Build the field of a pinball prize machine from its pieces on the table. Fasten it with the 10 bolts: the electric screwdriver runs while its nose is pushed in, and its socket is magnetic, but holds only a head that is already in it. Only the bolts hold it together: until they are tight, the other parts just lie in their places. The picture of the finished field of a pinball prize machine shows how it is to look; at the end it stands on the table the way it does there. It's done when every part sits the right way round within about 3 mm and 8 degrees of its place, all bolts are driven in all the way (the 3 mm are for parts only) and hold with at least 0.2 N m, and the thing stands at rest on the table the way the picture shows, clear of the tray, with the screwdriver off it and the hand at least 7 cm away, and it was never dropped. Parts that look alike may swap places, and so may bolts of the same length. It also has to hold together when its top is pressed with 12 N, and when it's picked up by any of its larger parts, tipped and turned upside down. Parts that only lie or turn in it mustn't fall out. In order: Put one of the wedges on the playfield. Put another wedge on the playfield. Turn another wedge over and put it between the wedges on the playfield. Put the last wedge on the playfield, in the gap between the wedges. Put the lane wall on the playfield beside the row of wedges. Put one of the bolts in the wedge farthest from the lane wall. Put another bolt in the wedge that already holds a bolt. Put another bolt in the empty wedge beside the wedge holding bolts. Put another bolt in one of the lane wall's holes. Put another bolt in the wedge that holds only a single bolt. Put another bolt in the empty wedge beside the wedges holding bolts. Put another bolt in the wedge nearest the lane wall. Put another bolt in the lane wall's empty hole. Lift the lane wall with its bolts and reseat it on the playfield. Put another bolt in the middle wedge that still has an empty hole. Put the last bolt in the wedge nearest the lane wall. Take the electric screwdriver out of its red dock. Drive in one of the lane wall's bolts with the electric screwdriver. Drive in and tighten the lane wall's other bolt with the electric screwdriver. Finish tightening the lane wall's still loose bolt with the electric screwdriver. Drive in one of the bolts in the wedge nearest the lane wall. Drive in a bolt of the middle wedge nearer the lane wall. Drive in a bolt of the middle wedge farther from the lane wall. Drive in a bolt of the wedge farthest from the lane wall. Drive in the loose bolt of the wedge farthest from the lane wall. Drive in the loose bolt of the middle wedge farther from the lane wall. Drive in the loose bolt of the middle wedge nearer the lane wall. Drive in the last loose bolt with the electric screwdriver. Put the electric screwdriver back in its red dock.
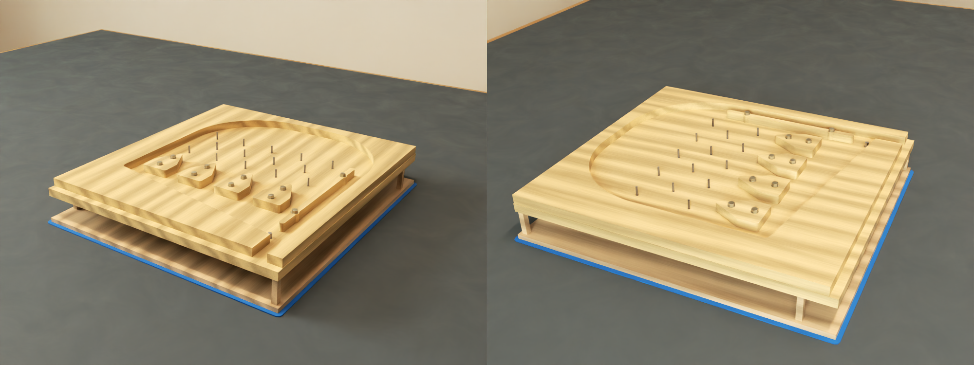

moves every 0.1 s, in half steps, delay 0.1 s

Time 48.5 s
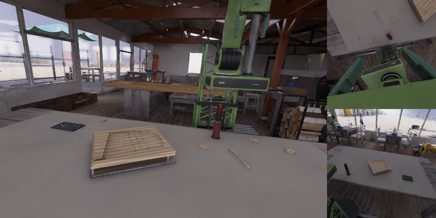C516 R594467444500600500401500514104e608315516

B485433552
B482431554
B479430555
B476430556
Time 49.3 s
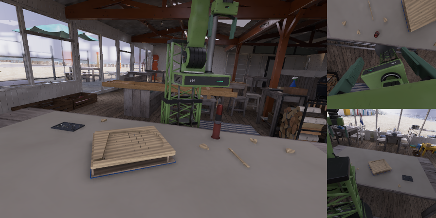C516 R567467459499600500402499482104e557315530

B467445549
B467450546
B469455543
B471461539
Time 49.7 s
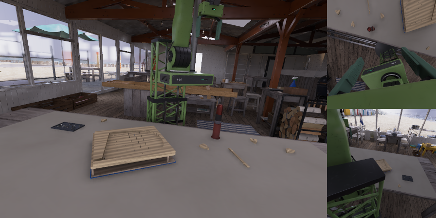C516 R554467468500600500405500468104e533315537

B473467534
B476472529
B479477525
B483483520
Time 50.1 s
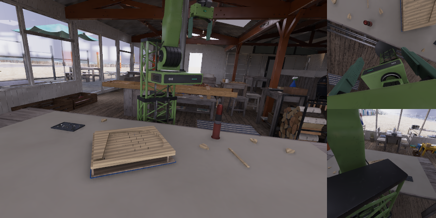C516 R546467475500600500409500459104e517315542

B488488514
B494493508
B498497503
hold
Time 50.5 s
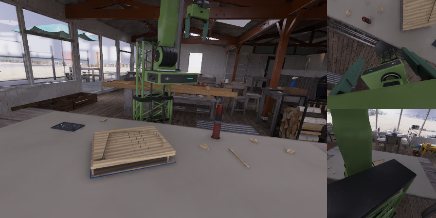C516 R543467478500600500410500456104e511315545

hold
hold
hold
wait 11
R500500500500500500460
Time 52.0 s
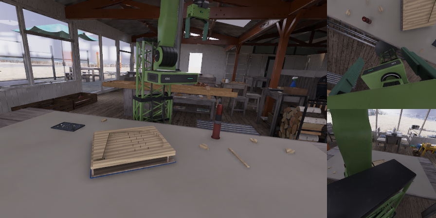C516 R543467478500600500410500456104e511315544

R507506497500498500460
R517516492500492500460
R529528485500488500460
R522522488500492500471
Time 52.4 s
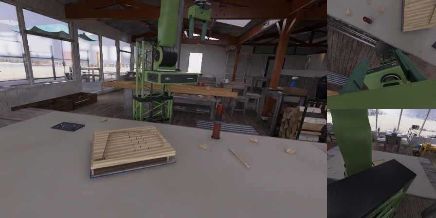C516 R545470477500600500412500452065e512315542

hold
hold
R500500500
hold
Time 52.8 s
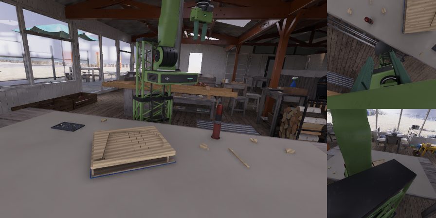C516 R547472476500600500413500450043e515315537

hold
hold
hold
hold
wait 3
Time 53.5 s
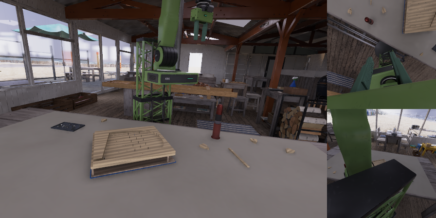C516 R547472476500600500413500450043e515315537

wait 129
R504500498500498500500
R513502494500494500500
R526506489500488500500
R541516481500482500500
R551528476500478500500
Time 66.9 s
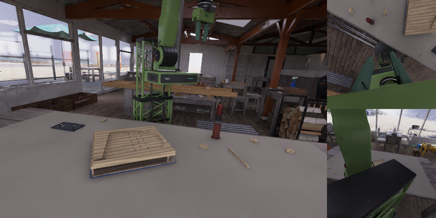C516 R550472475500600500415500447043e517316535

R565540470500474500500
R574550467500468500500
R577560466500466500500
R578564465499468497500
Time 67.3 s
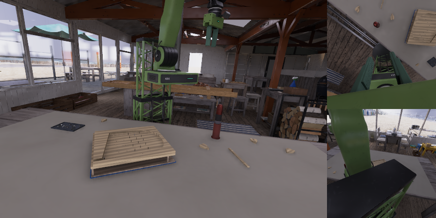C516 R563480469499600500427499431043e529319520

R575566465499468497500
R574568467500468500500
R574570467500470500500
R573570469499470497500
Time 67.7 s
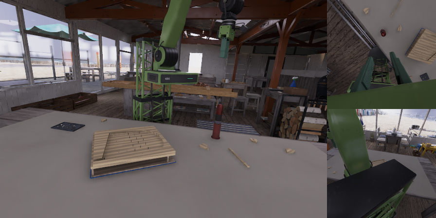C516 R579494462499600500446499416043e547327502

R571570467499470497500
R570570469498470499500
R571572467498470499500
R568572468500470500500
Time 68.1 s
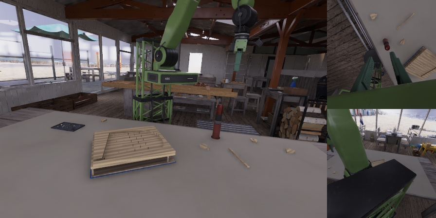C516 R595510455499600500466500406043e565339488

R568572468500470500500
R570574469499472497500
R569574471499472497500
R567574470498472499500
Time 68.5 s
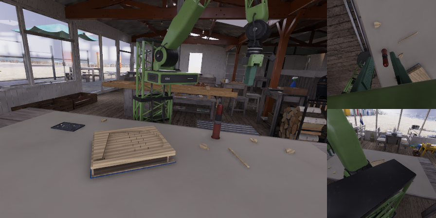C516 R609525449500600500487500401043e582353476

R566574469500472500500
R566574471500472500500
R567576470499472497500
R566578471499472497500
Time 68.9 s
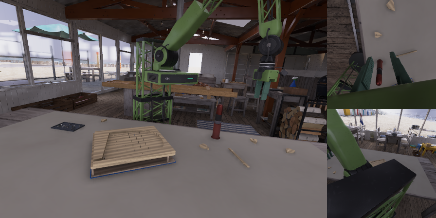C516 R624541442499600500508500400043e597368467

R563578469498472499500
R565578470498472499500
R563578472498474499500
R561580473500474500500
